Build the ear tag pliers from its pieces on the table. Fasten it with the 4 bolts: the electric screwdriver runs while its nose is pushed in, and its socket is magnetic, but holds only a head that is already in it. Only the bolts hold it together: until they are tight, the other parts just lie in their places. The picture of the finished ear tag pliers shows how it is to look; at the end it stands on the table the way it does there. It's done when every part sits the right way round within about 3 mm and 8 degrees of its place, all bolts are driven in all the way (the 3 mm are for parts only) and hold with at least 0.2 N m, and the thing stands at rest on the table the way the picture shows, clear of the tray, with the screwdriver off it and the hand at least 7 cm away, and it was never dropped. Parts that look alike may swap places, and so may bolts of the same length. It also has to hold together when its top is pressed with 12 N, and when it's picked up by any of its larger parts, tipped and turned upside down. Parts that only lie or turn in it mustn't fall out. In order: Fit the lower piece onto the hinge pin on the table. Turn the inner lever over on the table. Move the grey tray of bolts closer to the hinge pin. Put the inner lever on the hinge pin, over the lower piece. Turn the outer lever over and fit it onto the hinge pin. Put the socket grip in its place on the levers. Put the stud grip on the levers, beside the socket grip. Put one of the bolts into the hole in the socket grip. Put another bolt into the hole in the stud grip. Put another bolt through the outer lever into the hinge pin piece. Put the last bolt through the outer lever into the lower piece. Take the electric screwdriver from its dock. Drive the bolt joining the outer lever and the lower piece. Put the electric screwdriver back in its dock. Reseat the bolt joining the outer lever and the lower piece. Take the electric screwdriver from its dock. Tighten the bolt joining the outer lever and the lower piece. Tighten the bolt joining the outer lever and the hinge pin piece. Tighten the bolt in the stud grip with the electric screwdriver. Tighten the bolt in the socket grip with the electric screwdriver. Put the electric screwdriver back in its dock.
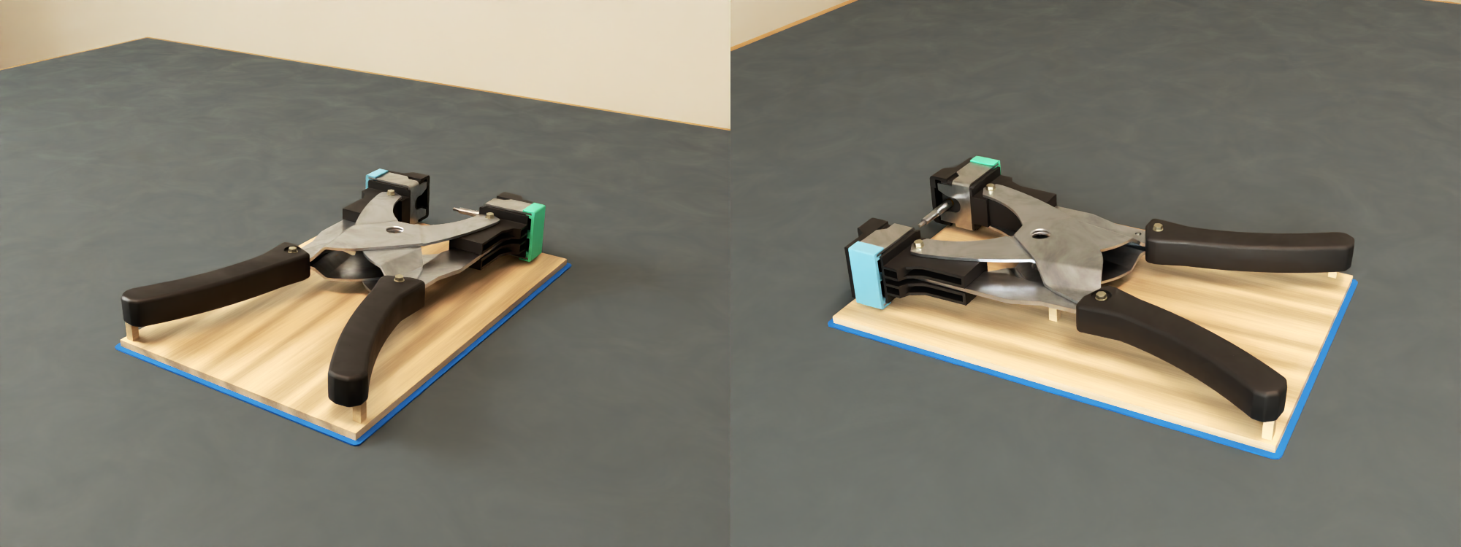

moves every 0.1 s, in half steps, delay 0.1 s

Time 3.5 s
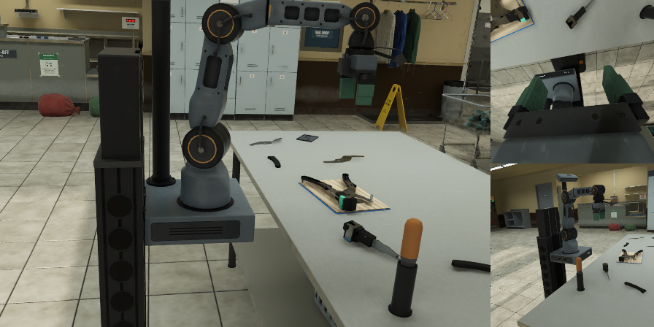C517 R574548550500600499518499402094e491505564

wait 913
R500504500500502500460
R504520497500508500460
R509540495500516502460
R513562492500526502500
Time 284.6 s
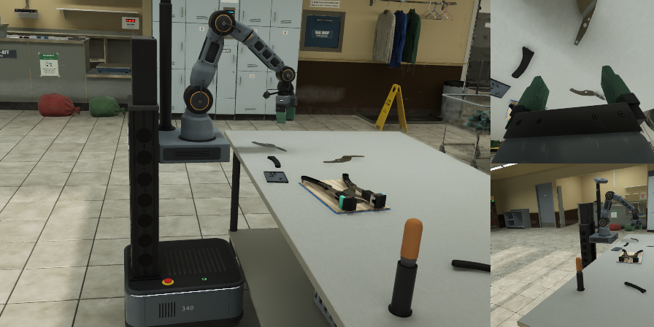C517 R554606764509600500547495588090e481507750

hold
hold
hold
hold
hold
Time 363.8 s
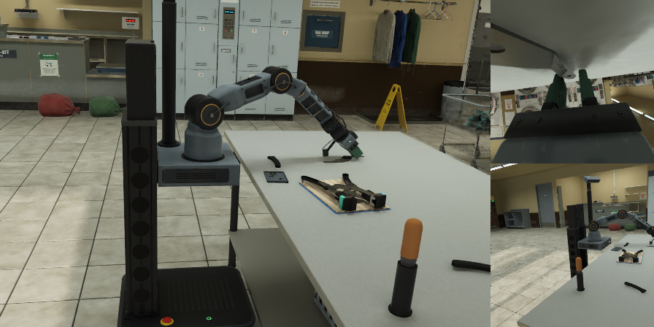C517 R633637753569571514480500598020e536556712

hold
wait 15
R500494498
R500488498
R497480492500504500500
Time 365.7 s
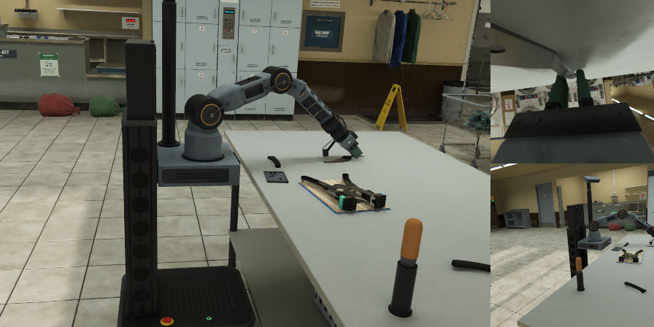C517 R633637753569571514480500598017e536556712

R492478485500510500500
R484480472500520500500
R476484461500530502500
R471490452498538502500
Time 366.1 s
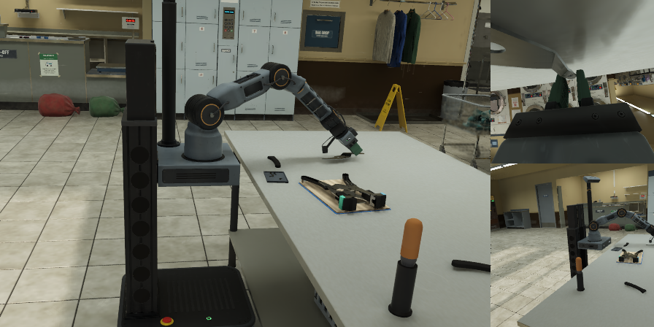C517 R632634751570570511485500599017e535551711

R468496446498542500500
R465500443498546500500
R461502439500546500500
R461500439500546500500
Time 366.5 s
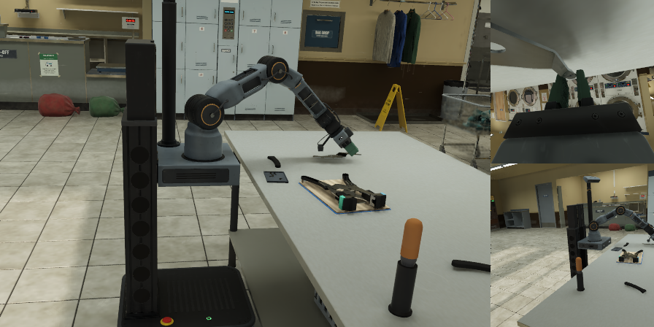C517 R625632739570571488517500599017e532546711

R461502439498546502500
R461502441498548502500
R459502441498548502500
R461502443500544500500
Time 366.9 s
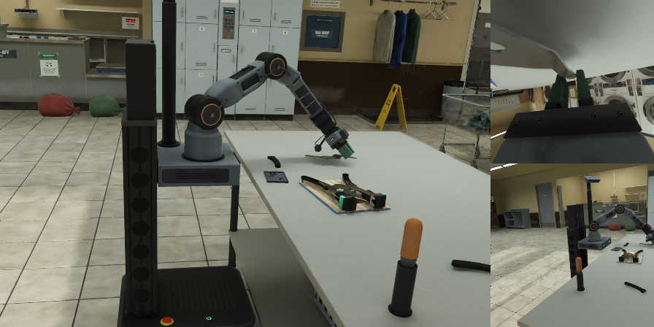C517 R618632727563571467548499588017e530543710

R464504449500542500500
R471510458500534502500
R479516471500526502500
R487520482500516502500
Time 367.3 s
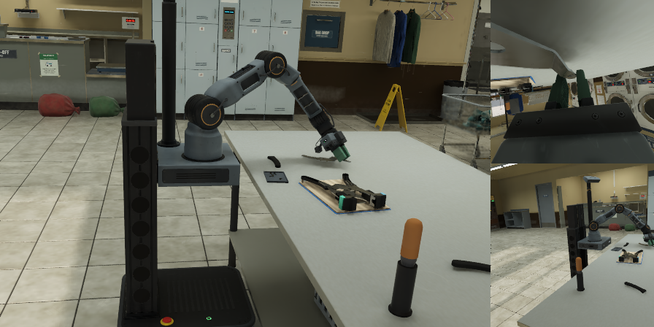C517 R611633716551571450571499571017e530542709

R495520491
R500516498
R500510500
hold
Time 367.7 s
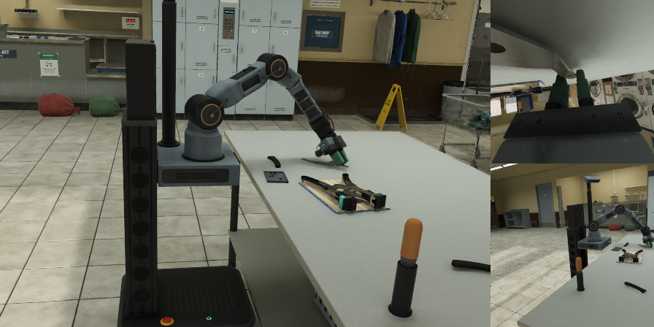C517 R609637713546571447576500565017e531544709

R500500500
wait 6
R500500500500500500514
R500500500500500500513
hold
hold
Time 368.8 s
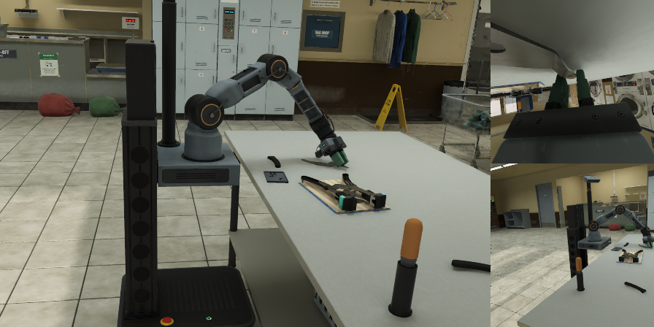C517 R609637714547571447576499566017e532544710

hold
hold
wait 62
R500492500
R500484500500500500504
